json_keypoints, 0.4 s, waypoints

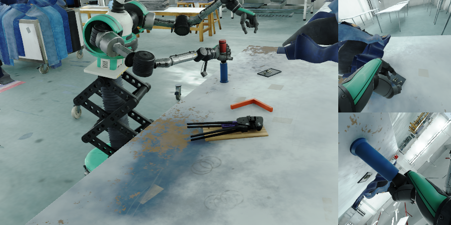R 676 63 145, 96 28 -8, -29 94 -17, 0, tips 35 61 105, 20 37 77, 6 37 77, -9 34 74, -22 32 72. L 749 161 245, 14 -41 -90, -95 -30 -1, 19, tips 15 -23 124, 15 -71 126, 6 -43 74, -10 -40 66, -22 -39 60. Base. Camera 877 -1787 720, -27 86 -43, 96 26 -9
{"right": {"points": [560.7, 29.7, 155.2, 678.4, 53.6, 146.8, 672.7, 72.4, 143.5], "thumb": [34.7, 60.5, 104.9], "index": [20.1, 37.3, 76.9], "middle": [5.7, 37.5, 77.4], "ring": [-9.5, 33.8, 74.5], "little": [-21.6, 32.2, 72.4]}, "left": {"points": [731.9, 210.6, 353.4, 730.1, 155.1, 245.3, 767.0, 166.7, 245.6], "thumb": [15.5, -23.4, 123.9], "index": [15.4, -70.9, 125.8], "middle": [6.2, -43.2, 74.2], "ring": [-9.8, -39.9, 66.1], "little": [-21.6, -39.2, 59.8]}, "base": [0.0, 0.0, 0.000]}

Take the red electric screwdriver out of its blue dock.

{"right": {"points": [563.4, 32.9, 202.8, 680.7, 58.0, 193.5, 674.7, 76.8, 190.2], "thumb": [34.2, 66.5, 100.7], "index": [20.3, 45.7, 56.4], "middle": [5.8, 43.0, 56.9], "ring": [-10.2, 39.9, 51.8], "little": [-22.2, 42.5, 50.0]}, "left": {"points": [730.9, 210.1, 354.3, 729.2, 154.7, 246.1, 766.1, 166.4, 246.5], "thumb": [15.7, -23.8, 123.8], "index": [15.4, -70.4, 125.3], "middle": [6.2, -43.3, 74.5], "ring": [-9.8, -39.9, 65.4], "little": [-21.5, -39.2, 59.9]}, "base": [0.0, 0.1, 0.000]}
